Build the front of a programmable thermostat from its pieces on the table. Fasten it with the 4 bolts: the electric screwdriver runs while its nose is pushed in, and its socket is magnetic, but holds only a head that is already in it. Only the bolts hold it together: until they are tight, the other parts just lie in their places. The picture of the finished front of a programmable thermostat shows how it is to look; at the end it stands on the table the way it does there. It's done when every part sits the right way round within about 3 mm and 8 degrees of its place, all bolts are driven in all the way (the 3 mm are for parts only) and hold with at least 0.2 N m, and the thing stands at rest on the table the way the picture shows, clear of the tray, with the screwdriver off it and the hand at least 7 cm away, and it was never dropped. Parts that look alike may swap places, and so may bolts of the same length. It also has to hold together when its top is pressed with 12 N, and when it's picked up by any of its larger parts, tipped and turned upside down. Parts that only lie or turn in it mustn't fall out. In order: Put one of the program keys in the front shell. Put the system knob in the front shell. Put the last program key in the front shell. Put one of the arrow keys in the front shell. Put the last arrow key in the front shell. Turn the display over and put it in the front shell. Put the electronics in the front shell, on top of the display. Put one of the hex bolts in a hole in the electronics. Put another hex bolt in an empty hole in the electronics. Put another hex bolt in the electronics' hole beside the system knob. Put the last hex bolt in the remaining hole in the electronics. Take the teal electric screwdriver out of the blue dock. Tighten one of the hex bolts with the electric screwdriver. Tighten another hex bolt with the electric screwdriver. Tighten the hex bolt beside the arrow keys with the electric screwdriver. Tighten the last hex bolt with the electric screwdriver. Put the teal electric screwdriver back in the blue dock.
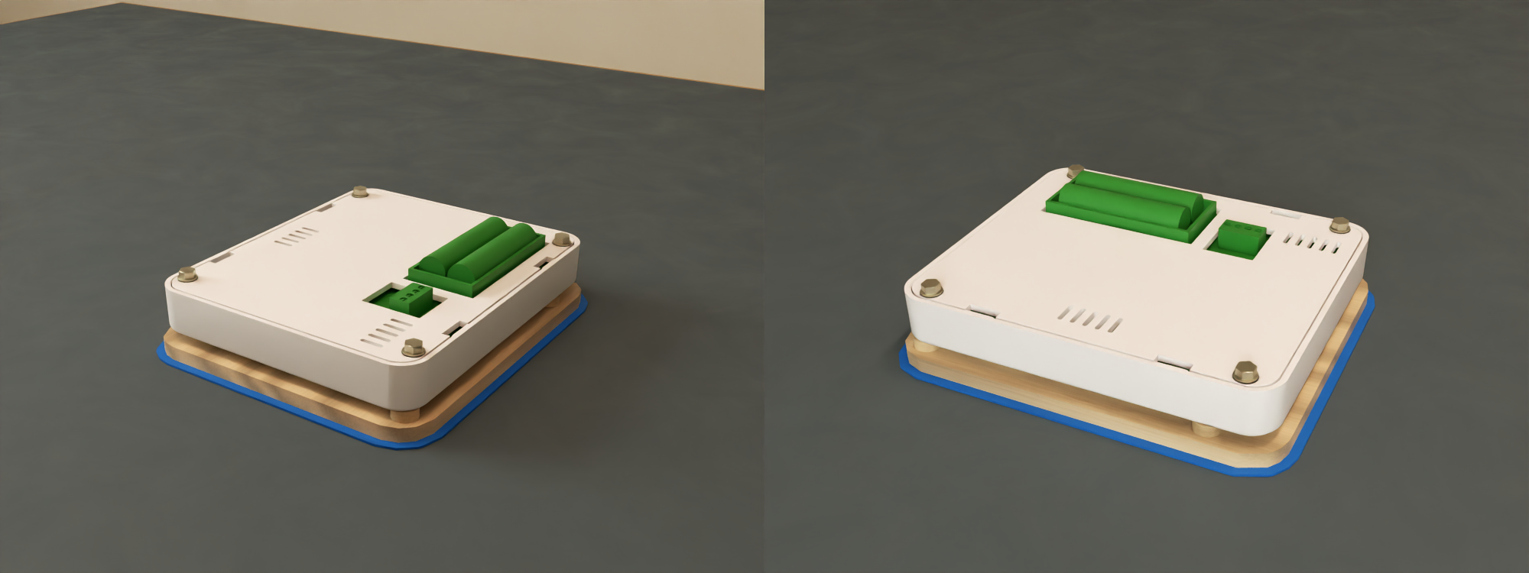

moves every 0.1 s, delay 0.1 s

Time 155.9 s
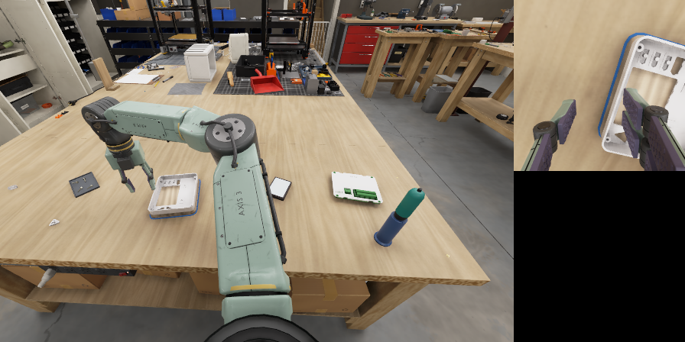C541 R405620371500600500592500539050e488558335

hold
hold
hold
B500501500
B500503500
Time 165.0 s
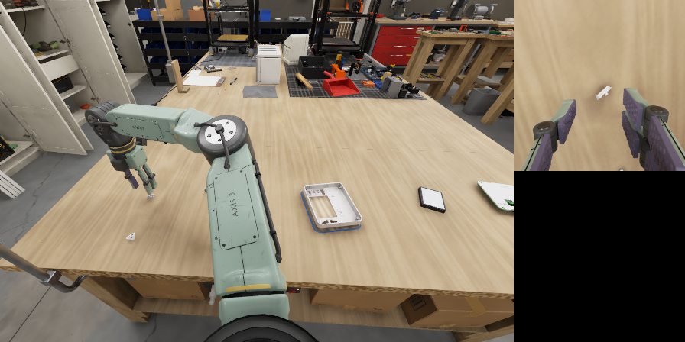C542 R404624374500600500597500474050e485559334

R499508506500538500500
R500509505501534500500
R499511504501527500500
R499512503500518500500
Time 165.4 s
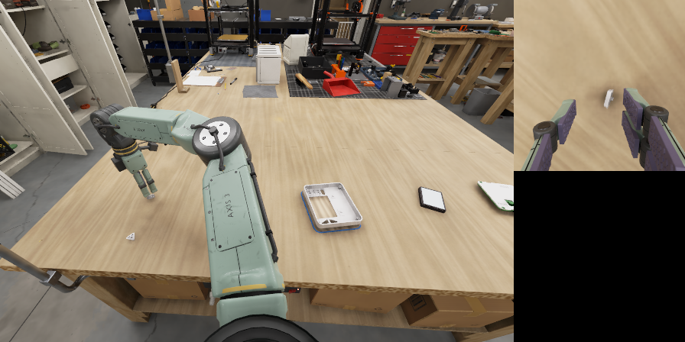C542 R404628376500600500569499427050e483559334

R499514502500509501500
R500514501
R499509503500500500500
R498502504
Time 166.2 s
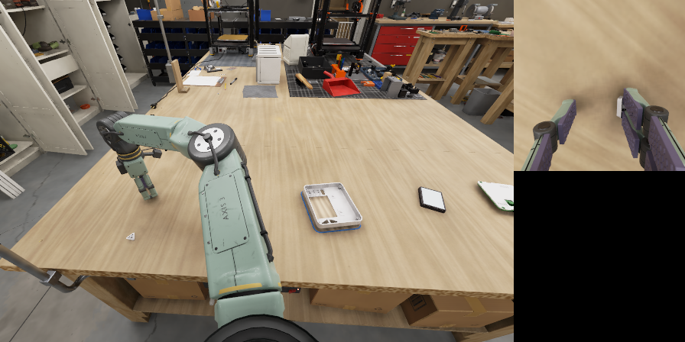C541 R402634379500600500555500417050e480563334

R498496502
R500491501500498500500
R501489499500491500500
R502491498500483500500
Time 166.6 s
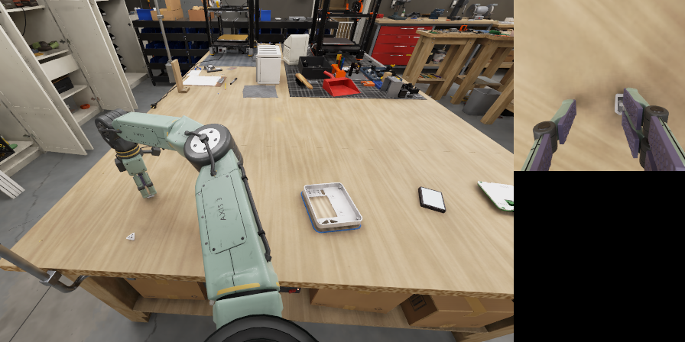C542 R401632380500600499556500417050e479563334

R503494496500474500500
R504494494500467500500
R504494493500462500500
R504494494500462500500
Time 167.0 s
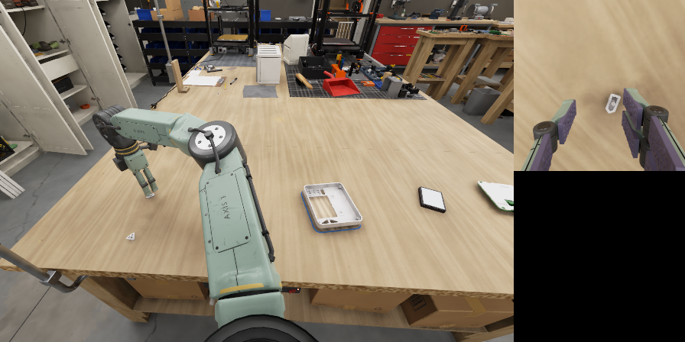C542 R403629378500600500582500443050e482561334

R504494494500461500500
R504495493500461500500
R504495493500462500500
R504495494500464500500
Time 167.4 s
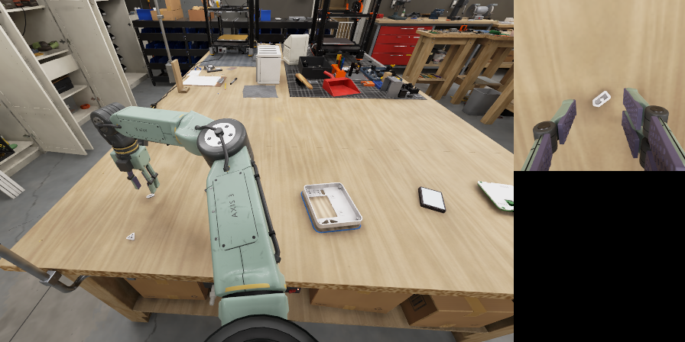C541 R404626375500600500600500497050e485560335

R503495496500471500500
R502497497499479500500
R501499498499489500500
hold
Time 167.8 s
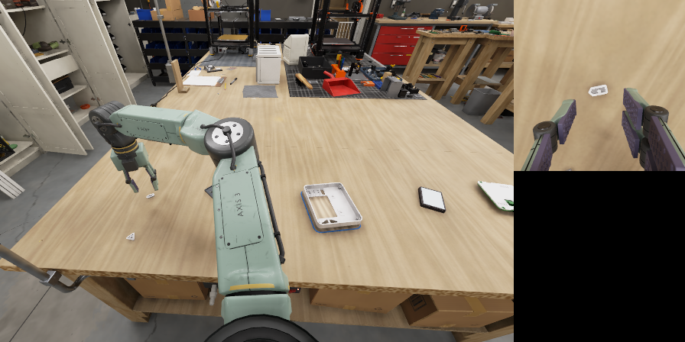C541 R406624373499600500592501539050e488560335

hold
hold
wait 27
R500505500500500500460
R500514500501500499460
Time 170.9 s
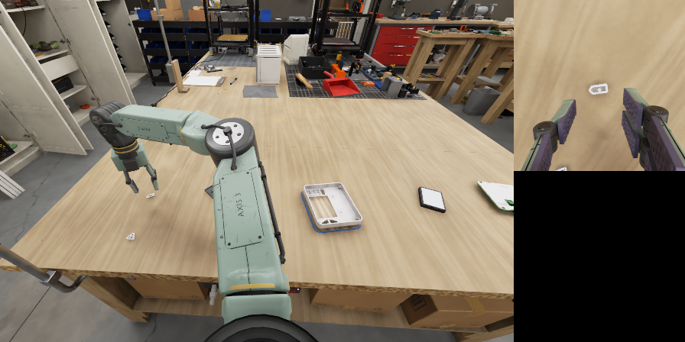C542 R406624373499600499591501542050e488560335

R500521500501501499460
R500521499
R500516499
R500508499
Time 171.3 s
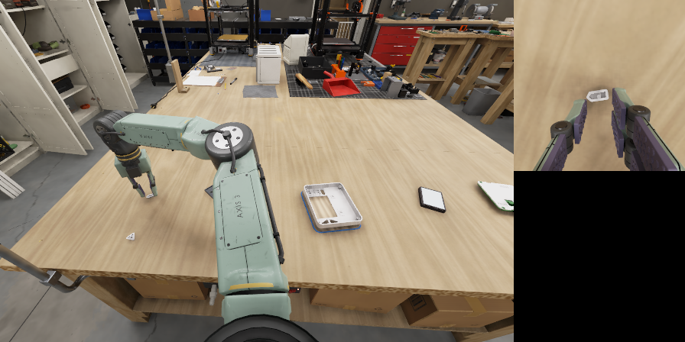C542 R406631373500600500591500541022e488563336

R500502500
hold
hold
hold
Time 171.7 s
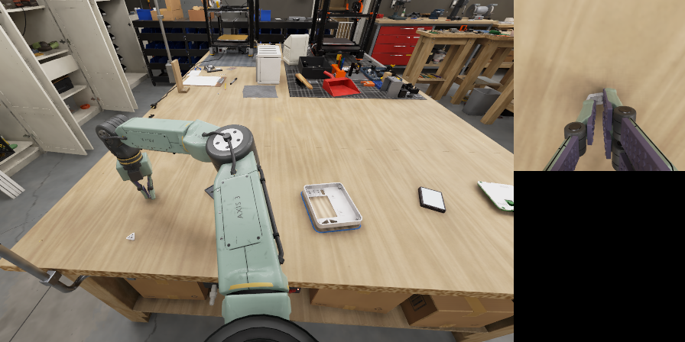C541 R406633373500600500591500541007e488564336

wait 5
R500501500
R500502501499499501500
R499503501
R499503500500500500500
R500503499
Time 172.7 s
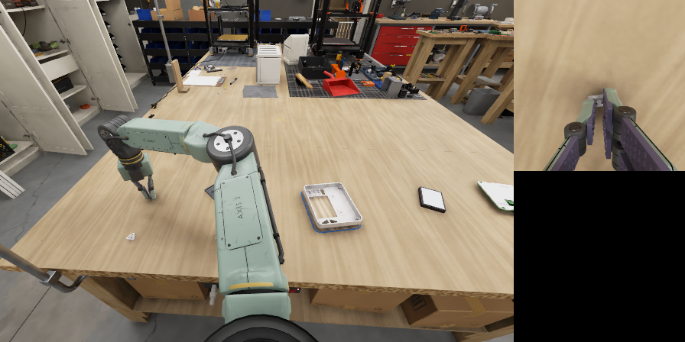C542 R406634373499600499591501542007e488565336

R500503499
R501503500
hold
hold
R500503501499500500495
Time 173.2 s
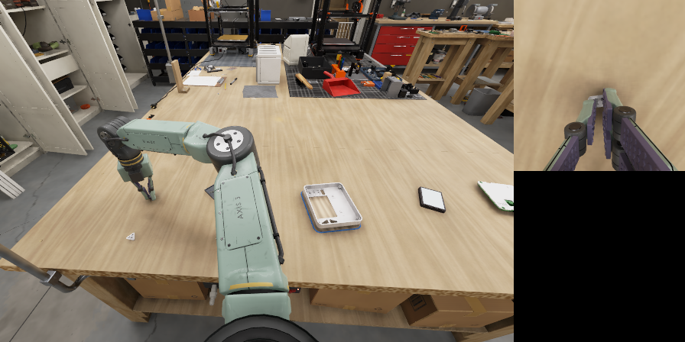C541 R406635373499600500591500542007e488565336

hold
R500503500500500500494
R500503500
hold
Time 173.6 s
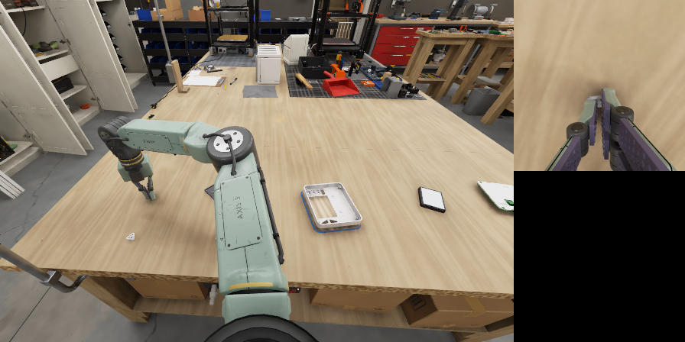C541 R406635373499600500591501541004e488565336

hold
hold
hold
R500503500
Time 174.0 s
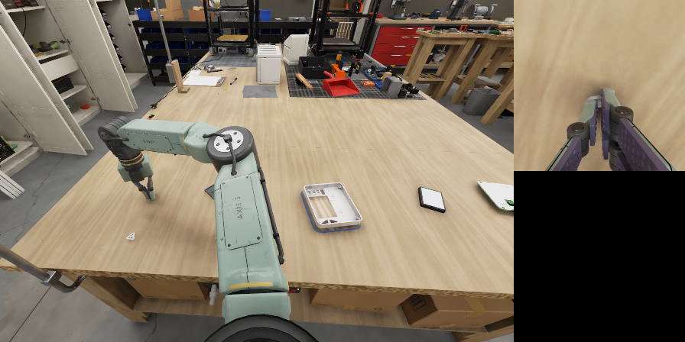C541 R406635373499600500591501542003e488565336

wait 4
R500500500
R500490500
R502476500
R512465501500497500500
R524465502500495500500
